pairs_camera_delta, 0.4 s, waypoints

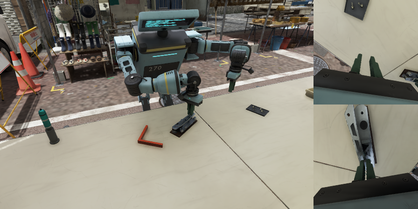R 193 47 1019, 3 85 52, -75 -32 57, 6. L 472 -97 1126, 3 85 52, -63 42 -65, 24. Base. Camera 1413, -3 -85 -52

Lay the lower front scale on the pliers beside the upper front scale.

R: position x=+10 y=+4 z=+2 rotation rx=-0.1 ry=+0.0 rz=+0.0 grip=-6 | L: position x=+0 y=+0 z=+0 | base forward=+0 left=+0 turn_left=+0.0
